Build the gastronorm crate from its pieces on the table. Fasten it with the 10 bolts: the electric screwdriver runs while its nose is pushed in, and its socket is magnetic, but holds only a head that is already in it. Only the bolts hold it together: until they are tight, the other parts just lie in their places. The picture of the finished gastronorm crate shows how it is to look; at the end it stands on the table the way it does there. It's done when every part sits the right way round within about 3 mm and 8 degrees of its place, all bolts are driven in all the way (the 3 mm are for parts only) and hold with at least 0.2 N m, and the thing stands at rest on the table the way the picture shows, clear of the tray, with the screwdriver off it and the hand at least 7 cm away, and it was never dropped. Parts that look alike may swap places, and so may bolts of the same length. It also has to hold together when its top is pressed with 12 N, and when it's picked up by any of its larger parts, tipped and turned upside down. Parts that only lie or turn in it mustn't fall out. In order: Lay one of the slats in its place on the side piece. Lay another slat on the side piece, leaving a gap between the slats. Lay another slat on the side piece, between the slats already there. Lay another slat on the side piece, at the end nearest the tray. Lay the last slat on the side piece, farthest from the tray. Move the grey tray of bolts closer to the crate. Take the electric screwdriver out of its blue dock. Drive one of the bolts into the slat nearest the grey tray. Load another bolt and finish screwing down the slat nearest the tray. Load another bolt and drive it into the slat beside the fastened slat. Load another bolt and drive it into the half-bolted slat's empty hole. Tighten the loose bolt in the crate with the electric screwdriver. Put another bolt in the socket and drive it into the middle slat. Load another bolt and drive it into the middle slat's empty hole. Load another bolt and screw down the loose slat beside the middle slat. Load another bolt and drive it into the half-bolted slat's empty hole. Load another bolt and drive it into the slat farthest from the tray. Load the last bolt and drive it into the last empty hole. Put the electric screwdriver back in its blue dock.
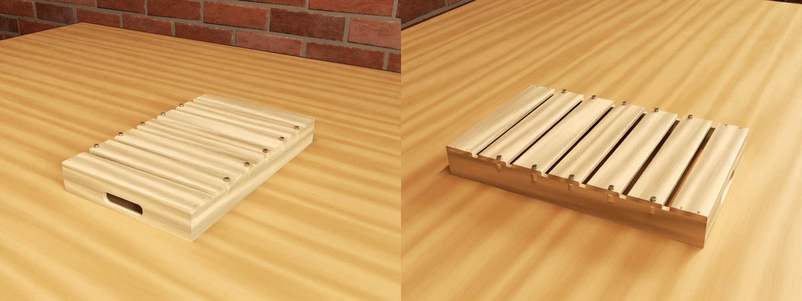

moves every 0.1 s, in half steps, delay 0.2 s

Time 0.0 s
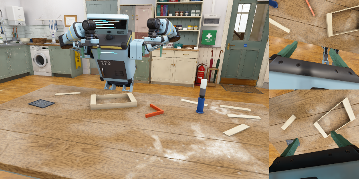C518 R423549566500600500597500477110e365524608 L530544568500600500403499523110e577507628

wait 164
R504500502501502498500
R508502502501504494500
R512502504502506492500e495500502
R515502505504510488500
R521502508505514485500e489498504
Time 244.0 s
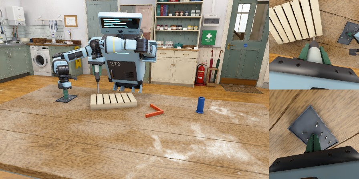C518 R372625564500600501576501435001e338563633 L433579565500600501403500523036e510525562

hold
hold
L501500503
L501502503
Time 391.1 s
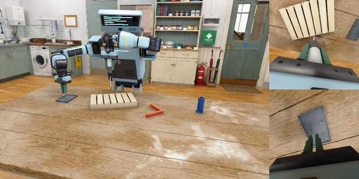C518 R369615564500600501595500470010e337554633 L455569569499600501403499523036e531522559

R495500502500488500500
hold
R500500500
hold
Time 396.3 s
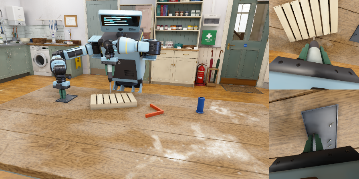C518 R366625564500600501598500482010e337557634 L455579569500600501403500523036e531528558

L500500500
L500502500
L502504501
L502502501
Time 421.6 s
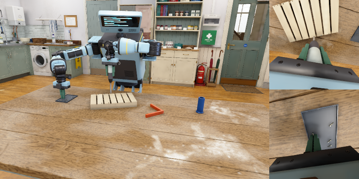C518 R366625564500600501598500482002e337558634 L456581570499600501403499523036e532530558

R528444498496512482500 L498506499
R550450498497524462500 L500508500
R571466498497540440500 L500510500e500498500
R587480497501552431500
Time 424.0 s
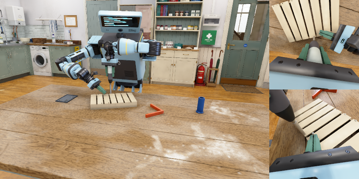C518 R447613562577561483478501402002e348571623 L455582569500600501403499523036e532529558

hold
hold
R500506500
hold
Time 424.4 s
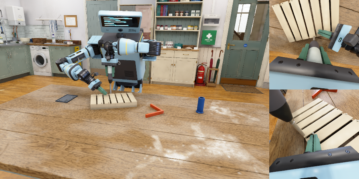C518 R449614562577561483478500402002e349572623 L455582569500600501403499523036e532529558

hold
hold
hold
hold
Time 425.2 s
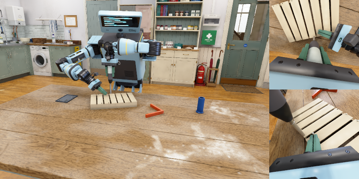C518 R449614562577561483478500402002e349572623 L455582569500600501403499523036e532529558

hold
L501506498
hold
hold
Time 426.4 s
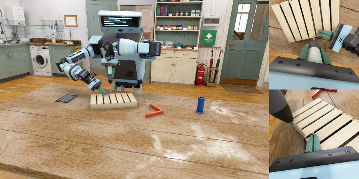C518 R449614562577561483478500403002e349572623 L455583569500600501403499523036e532530558

hold
hold
hold
hold
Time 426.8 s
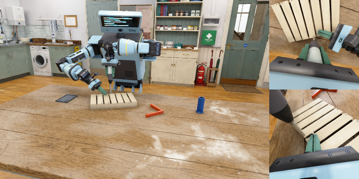C518 R449614562577561483478500403002e349572623 L455583569500600501403499522036e532530558

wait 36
L500502500
L500496500
L500490500
L501488498
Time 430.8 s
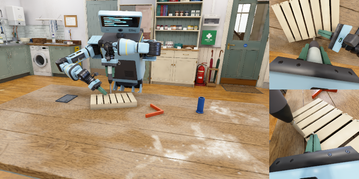C518 R449614562577561483478500403002e349572623 L455582570500600501403499523036e532530558

L501482498
L500482500
L500484500
L500484500
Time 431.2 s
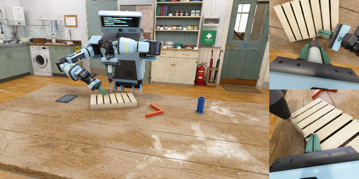C518 R449614562577561483478501402002e349572623 L456580569500600501403500523036e531529558

R497492501
R493474501
R467468499
R436482499 L498496499
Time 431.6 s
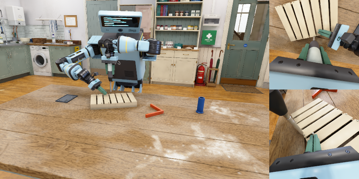C518 R448613562577561483478501403002e349571623 L456578569500600501403500523036e531527558

R413496499 L493486496501500503500
R403504498 L484474492501500507500
R401508497e470488545 L463478481503500520500
R403510498 L437490470508500533500
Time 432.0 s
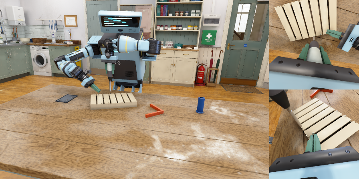C518 R434610562577561483478501403002e343569629 L454576569498600502403498523036e531527558

R411510498 L419496461511500544500
R422510499 L411496455511500548500e498546495
R440506499e490494520 L418498458509500545500
R458504499 L428500466507500539500
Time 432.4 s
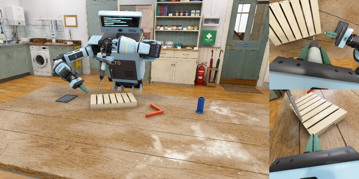C518 R413611561577561483478501402002e338567639 L440574562473596508407471522036e531532557

R477500497 L448506478504500527500
R493506501 L471520492
L485512499
hold
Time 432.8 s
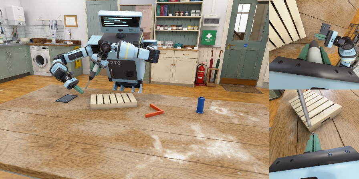C518 R406613561577561483478501402002e336566642 L427575555451586513416449519036e529540557

hold
hold
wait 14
L497504501
L492512503
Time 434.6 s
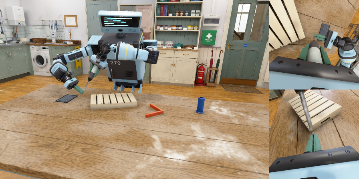C518 R406613561577561483478501402002e336566642 L425576556451586512416449520036e528542557

L490512502
R499498502 L493508501501500503500
L497506501
L500506500500500500500
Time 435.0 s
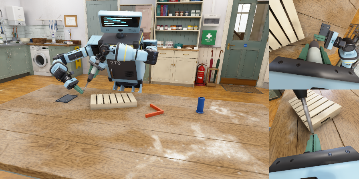C518 R406613561577561483478501402002e336566642 L424579556451586512416449520036e527543557

L497504501
L496506503
L496506503
L498508504
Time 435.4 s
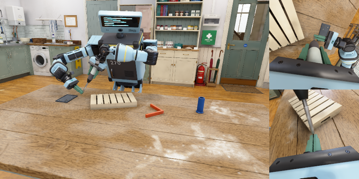C518 R405613561577562483478501402002e336566642 L423579556450586513416449519036e526544557

L496508503
L496510504
R504494497 L496510504
L495510502
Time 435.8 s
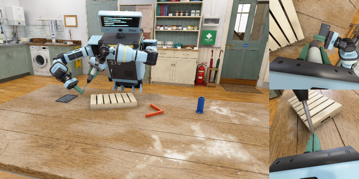C518 R405613561577562483478501403001e336566642 L423580556450586513416449519036e526544557

L494510504
L494510504
hold
hold
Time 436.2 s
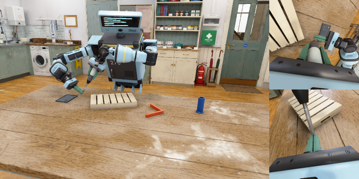C518 R405613561577562483478501403002e336566642 L423581556451586512416449519036e526545557

L499504502
L501500503
L502498501
L500496500
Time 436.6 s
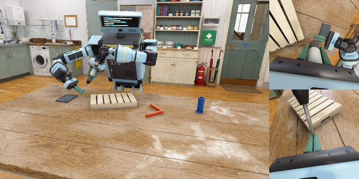C518 R405613561577562483478501403002e336566642 L423581556450586512416449519036e525545557

L500496500
L502494501
hold
hold
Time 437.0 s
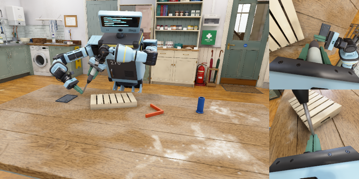C518 R405613561577562483478501403002e336566642 L423581556451586512416449519036e526544557

L500498500
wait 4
L502496501
hold
hold
hold
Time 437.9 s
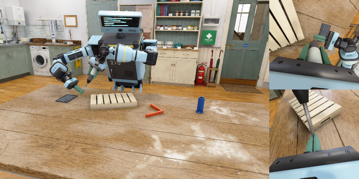C518 R406612561577561483478501402002e336566642 L423580556451586512416449519036e526544557

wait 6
R500502500500500500523 L500498500
hold
hold
hold
hold
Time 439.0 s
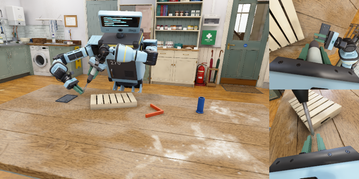C518 R405613561577561483478501402025e336566642 L423580556451586513416449519036e526544557

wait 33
R497498501 L502496501
R486488502 L511486496
R473478504499498502485 L522472491
R464482500495492515500 L540470478497500492500
R458494494491486531500 L557476464496500482500
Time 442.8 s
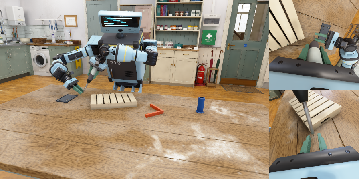C518 R404612561577561483478501402025e336566642 L424579556451586513416449519036e527544557

R455506491488478546500 L572484451495500475500e522462500
R454512490487472552500 L581486447494500472500
R451514486491468554500 L584486441494500472500
R452516485493466553500 L583488443494500472500
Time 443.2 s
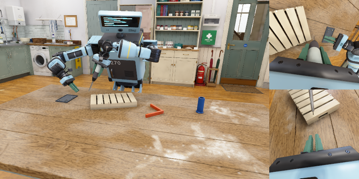C518 R395610560565575486489491401010e335561641 L436574549461591510411460521036e531538557

R450514484495464554500 L583488443494500472500e516468504
R449514485498464553500 L581486442494500472500
R453510487502466546500 L574484448493500474500
R462512492504470540500 L562492457494500477500
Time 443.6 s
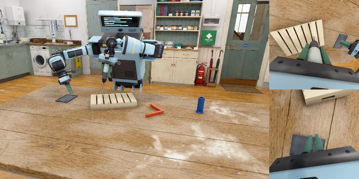C518 R384613557533594494519487403010e338556632 L454572536481598506405480522036e536532557

R471506492504478531500 L546488467495500484500
R480504495503486520500 L531492478496500489500
R490502497502492510500 L517496488498500495500
hold
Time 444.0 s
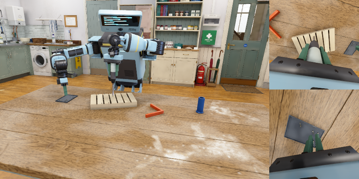C518 R376615555505600500543498410010e342553625 L467570526497600502403497523036e537527558

L500498500
hold
hold
hold
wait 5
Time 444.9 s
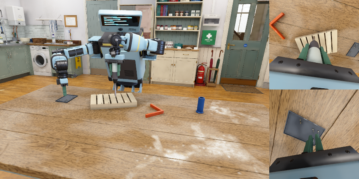C518 R374615554500600501546500411010e342553624 L469569525499600501403499523036e538527558

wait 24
R501506503500498500500 L500506500
R504520502500494500500 L501522503
R504530502500490500500 L501532503
R504532500500490500500 L502530501
R502528501500492500500 L502524501
R502520501 L502516501
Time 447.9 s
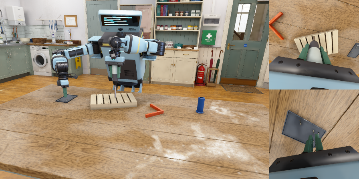C518 R375619555501600501550500413010e343554624 L469574525499600501403499523036e538529558

R500514500 L499512502
R499514502 L499510502
R499512502 L500508500
hold
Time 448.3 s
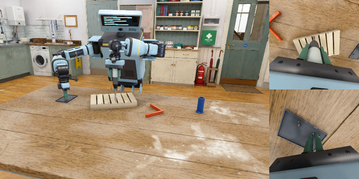C518 R375624555500600501553500415010e344557624 L469578525499600501403499523036e539532558

hold
hold
hold
hold
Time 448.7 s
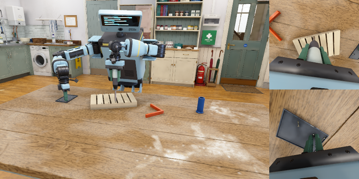C518 R375625555500600501553501415009e344557624 L469579525499600501403499523036e539532558

R500500500500500500491
L503502499
L503500499
hold
hold
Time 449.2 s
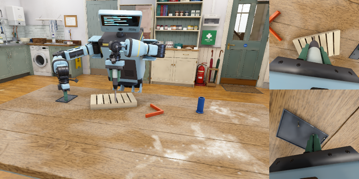C518 R375625555500600501553500415002e344557624 L469579525499600501403499523036e539532558

L499496502
hold
L498498499
hold
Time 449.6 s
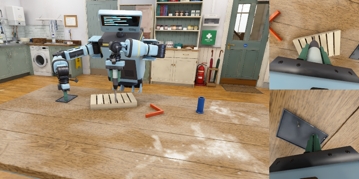C518 R375625555500600501553501415002e344557624 L470579525499600501403499523036e539533558

L499498497
hold
L500498500
L502500501
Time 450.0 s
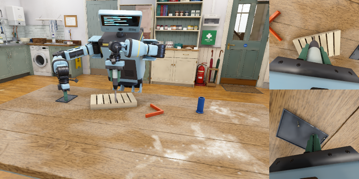C518 R375625555500600501553501415002e344557624 L469579525500600501403499523036e539533558

hold
L500498500
hold
hold
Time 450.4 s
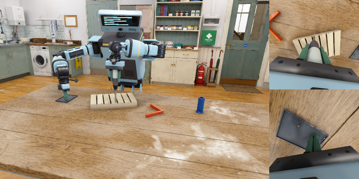C518 R375625555500600501553501415002e344557624 L470580525499600501403499523036e539533558

L500498500
hold
hold
R501488498 L500500500
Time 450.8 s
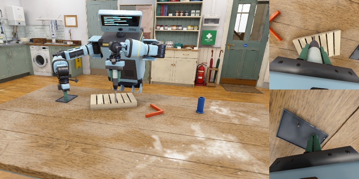C518 R375625555500600501553501415002e344557624 L470579525499600501403499523036e539533558

R501468498 L500502500
R516448495497504487500 L498506499
R547438488494512463500 L497506501
R580446475491520439500e493504514 L497506501
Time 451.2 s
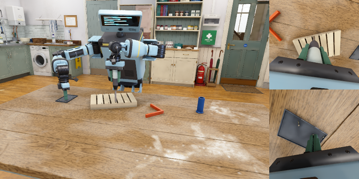C518 R375622554500600501553500415002e343556624 L470580525499600501403499523036e539533558

R605468466492528422500 L497506501
R617484460497532422500 L498508499
R617490460503532432500 L498510499
R614490461510530445500e529544479 L500510500
